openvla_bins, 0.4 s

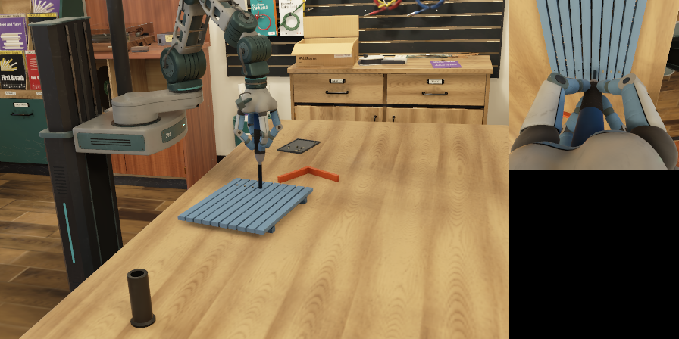R 12 -71 1695, 5 95 31, -32 -28 90, 24, tips 0 -22 155, 20 0 155, 0 21 155, -21 0 155. Base. Camera 1400, -5 -94 -32

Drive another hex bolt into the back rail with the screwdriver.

129 126 132 121 127 132 16 128 128 128 128 128 128 128 128 128 128 128 128 128 128 128
